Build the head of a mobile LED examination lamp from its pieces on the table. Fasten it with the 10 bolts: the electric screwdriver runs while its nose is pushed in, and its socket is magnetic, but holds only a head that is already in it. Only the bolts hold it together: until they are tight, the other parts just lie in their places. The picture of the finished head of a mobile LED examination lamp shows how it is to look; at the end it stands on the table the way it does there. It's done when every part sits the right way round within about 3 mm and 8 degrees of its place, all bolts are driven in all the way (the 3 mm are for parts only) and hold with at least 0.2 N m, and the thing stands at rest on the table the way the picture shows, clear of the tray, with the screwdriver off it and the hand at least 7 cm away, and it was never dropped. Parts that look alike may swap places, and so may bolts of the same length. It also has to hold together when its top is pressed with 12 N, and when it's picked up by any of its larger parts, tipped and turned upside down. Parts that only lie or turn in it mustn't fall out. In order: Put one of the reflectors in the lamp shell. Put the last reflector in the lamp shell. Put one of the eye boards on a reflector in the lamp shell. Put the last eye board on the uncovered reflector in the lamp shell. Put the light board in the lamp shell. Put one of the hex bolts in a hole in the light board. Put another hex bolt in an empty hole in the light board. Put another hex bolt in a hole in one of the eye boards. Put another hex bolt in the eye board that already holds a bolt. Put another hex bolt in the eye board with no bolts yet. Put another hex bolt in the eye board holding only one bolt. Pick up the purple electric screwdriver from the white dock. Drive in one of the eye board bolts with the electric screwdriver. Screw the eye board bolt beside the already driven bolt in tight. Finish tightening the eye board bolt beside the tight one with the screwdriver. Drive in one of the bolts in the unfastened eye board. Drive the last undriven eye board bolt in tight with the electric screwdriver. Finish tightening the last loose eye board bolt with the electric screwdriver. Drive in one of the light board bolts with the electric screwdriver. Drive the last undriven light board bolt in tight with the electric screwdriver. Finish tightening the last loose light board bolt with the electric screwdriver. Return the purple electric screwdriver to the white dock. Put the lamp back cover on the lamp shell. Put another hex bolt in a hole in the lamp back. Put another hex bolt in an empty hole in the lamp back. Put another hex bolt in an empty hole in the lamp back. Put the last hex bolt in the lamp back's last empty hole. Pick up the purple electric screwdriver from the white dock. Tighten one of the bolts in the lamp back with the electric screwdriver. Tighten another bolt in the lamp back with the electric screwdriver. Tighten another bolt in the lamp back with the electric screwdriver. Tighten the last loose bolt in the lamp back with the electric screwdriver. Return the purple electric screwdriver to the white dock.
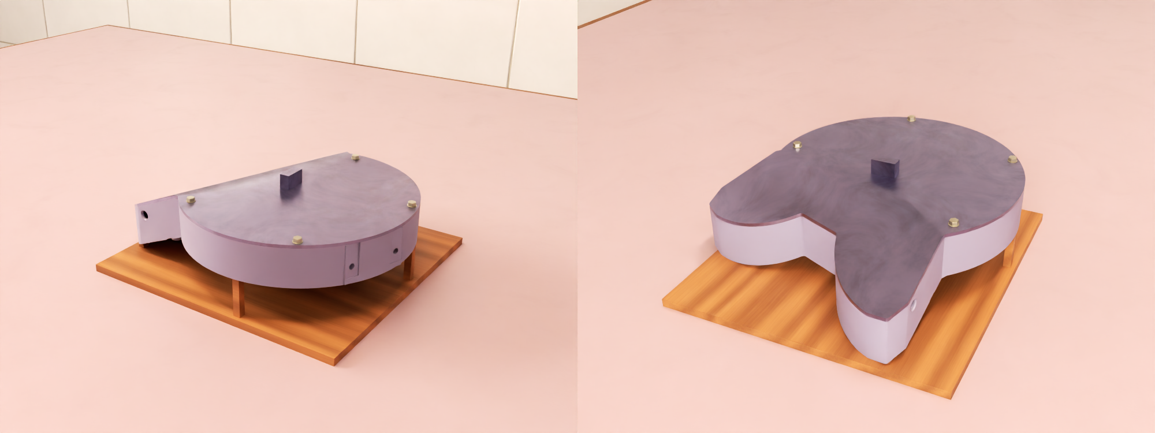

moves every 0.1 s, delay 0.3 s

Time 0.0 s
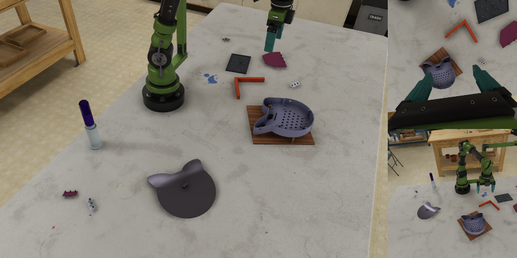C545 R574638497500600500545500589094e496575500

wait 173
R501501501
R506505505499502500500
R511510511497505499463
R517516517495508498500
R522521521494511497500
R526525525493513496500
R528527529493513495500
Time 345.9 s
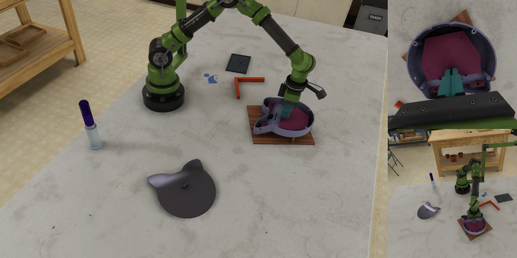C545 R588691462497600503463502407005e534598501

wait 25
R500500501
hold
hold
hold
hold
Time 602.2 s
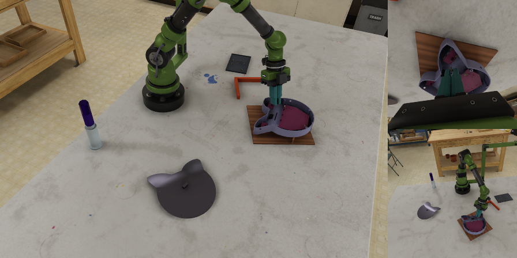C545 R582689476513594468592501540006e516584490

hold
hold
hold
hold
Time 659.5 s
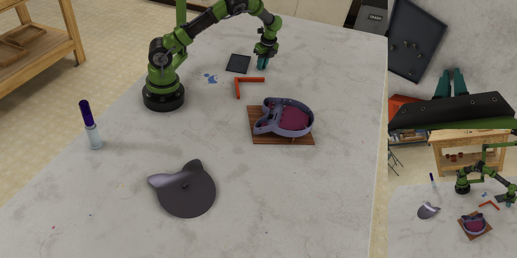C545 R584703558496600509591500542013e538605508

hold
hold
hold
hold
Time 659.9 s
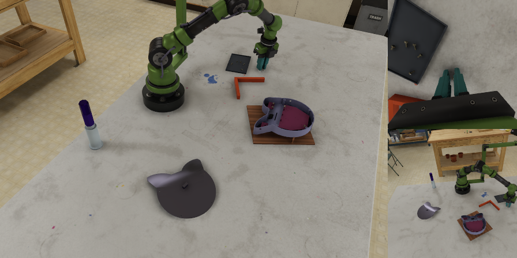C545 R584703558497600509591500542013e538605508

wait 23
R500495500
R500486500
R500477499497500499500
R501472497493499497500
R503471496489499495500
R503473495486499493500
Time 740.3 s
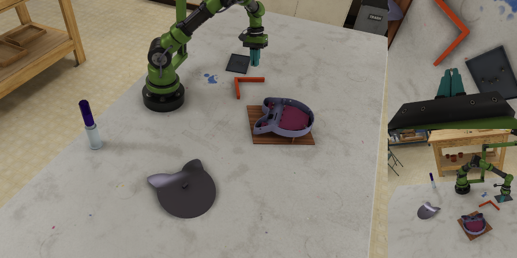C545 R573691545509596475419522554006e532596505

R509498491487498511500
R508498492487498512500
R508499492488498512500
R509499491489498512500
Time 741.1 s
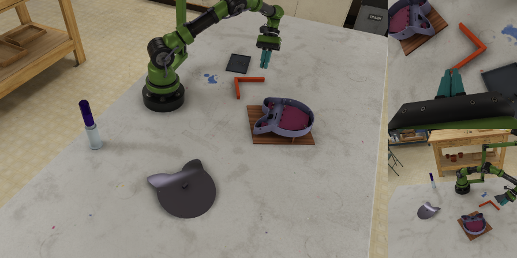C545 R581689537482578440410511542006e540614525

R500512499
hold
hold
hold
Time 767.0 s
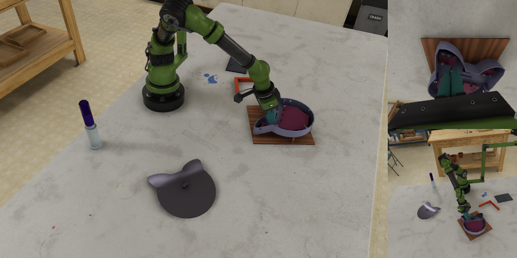C545 R574691456534594505482502598006e493590455

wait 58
R500500501
R500500501499500499500
hold
hold
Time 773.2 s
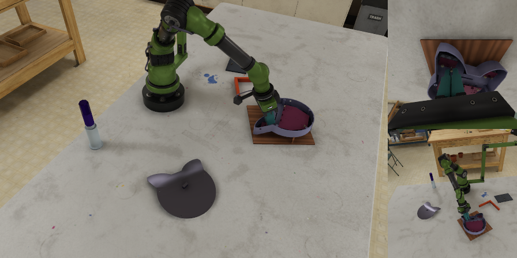C545 R574692456534594505482502598006e494590454

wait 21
R500501500
R501502500
R500503501
R500503501
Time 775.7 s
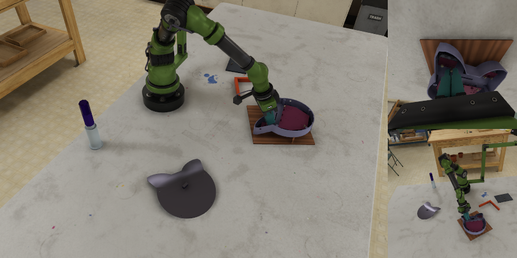C545 R574692456535594504482503598006e494590455

hold
hold
R500500500
hold
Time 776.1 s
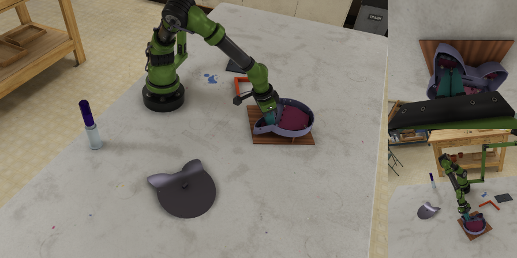C545 R575693456535594504482503598006e494590455

hold
hold
hold
hold
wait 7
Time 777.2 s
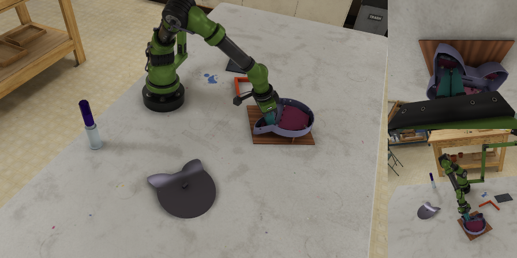C545 R575694456535594504482503598006e494590455

hold
hold
hold
hold
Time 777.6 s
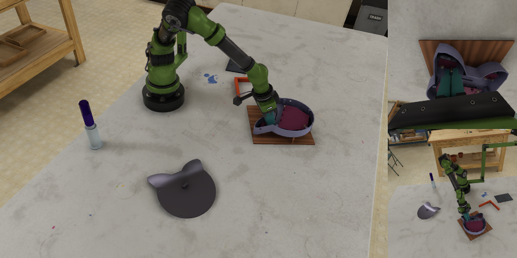C545 R575694456535594504482503598006e494590455

hold
hold
hold
hold
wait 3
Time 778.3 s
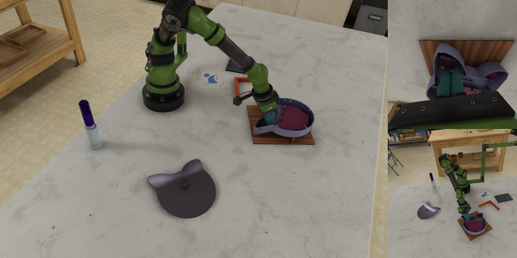C545 R575694456535594504482503598006e494590455

hold
hold
hold
hold
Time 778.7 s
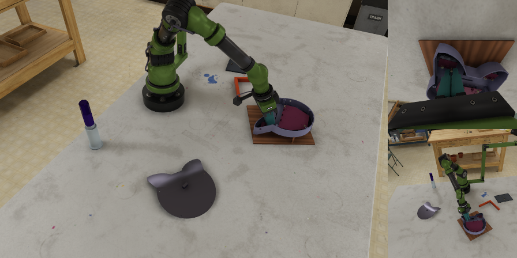C545 R575694456535594504482503598006e494590455

hold
hold
hold
hold
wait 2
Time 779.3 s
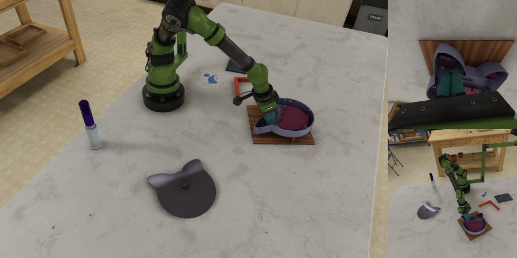C545 R575694456535594504482503598006e494590455

hold
hold
hold
hold
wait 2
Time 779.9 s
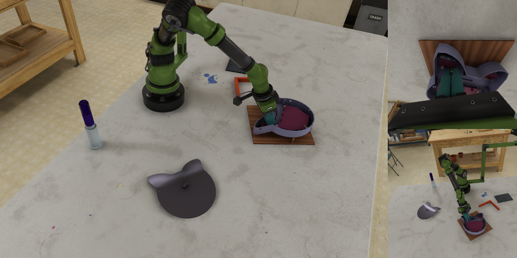C545 R575694456535594504482503598006e494590455

hold
hold
hold
hold
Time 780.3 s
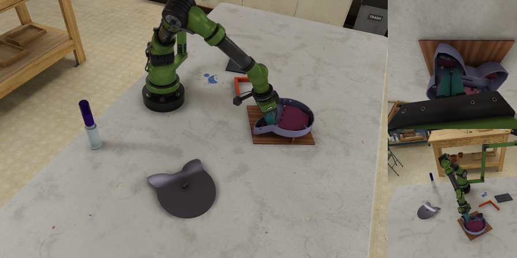C545 R575694456535594504482503598006e494590455

hold
hold
hold
hold
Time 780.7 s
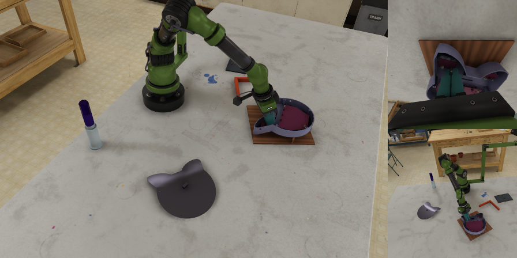C545 R575694456535594504482503598006e494590455

hold
hold
hold
hold
hold
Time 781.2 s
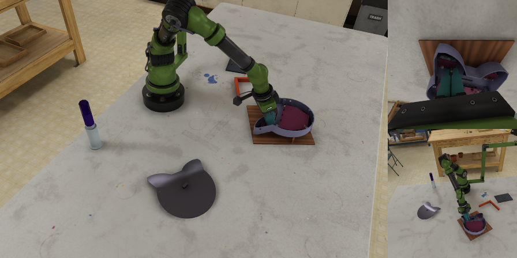C545 R575694456535594504482503598006e494590455

hold
hold
hold
hold
hold
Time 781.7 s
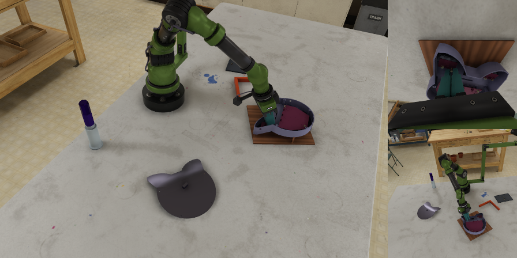C545 R575694456535594504482503598006e494590455

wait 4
R500500499
R501500499
R501500499
hold
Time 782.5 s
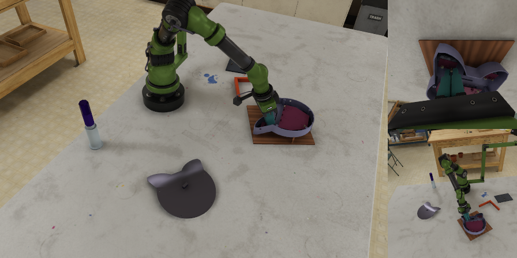C545 R575694456535594504482503598006e494590455

R500500499
hold
hold
hold
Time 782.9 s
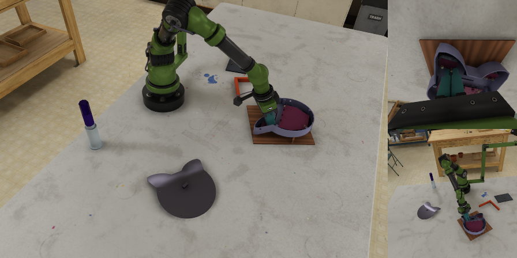C545 R575694456535594504482503598006e494590455

hold
hold
hold
hold
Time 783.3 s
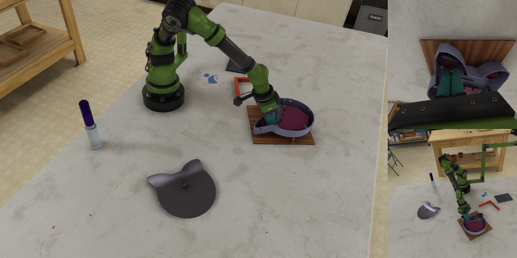C545 R575694455535594504482503598006e494591454

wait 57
R500500500500500500504
hold
hold
hold
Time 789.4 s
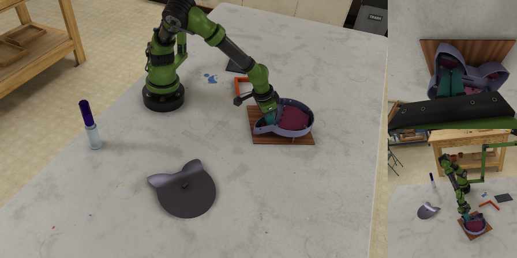C545 R575694455535594504482503598006e494591454

hold
hold
hold
hold
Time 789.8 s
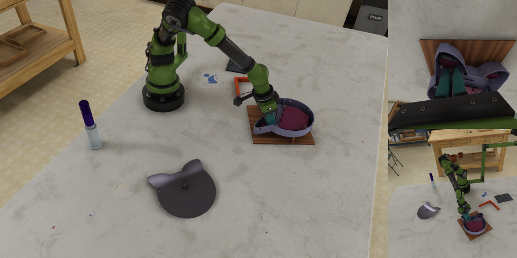C545 R575694455535594504482503598010e494591454

hold
hold
hold
hold
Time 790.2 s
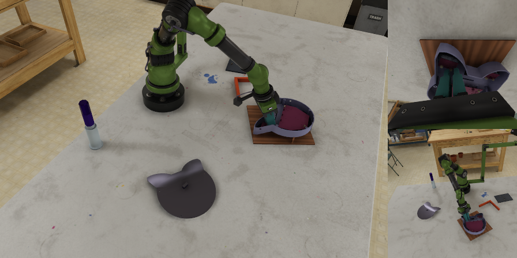C545 R575694455535594504482503598010e494591454

hold
hold
hold
hold
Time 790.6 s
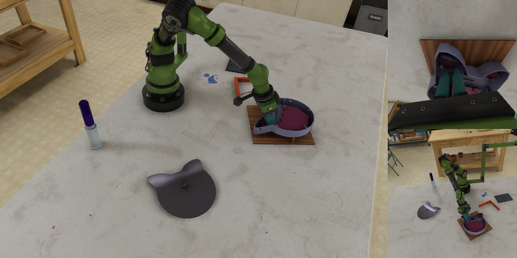C545 R575694455535594504482503598010e494591454

hold
hold
hold
hold
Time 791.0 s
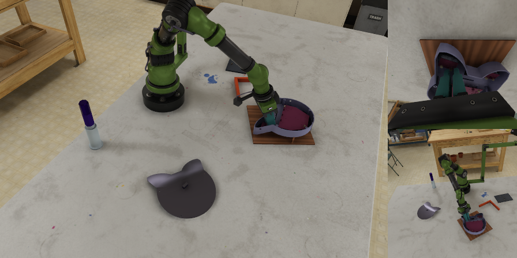C545 R575694455535594504482503598010e494591454

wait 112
R500494500
R500485499
R498475498500501500500
R494468499500503500540
R482466497500507501540e478478526
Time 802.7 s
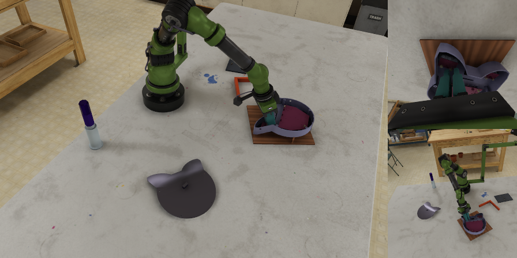C545 R575693456535594504482503598010e494590455

R469467493501512503540e475472543
R460474490501516503536e481471558
R455483489501517503500
R454489486502518503500
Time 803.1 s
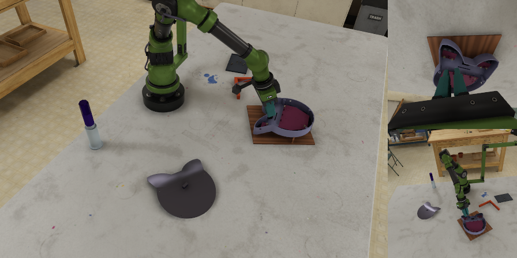C545 R571680455535594502487503599020e486583462

R455491483502518503500
R455491479502518503500
R454491475501518503500
R454491473501517503500
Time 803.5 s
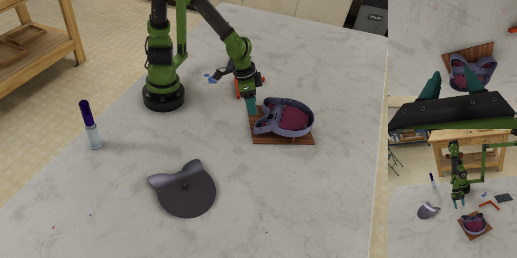C545 R555671451531595496509501600056e481573488

R454491473502517503500e493500506
R454491473502517503500
R454492474502517503500
R453493475502518503500
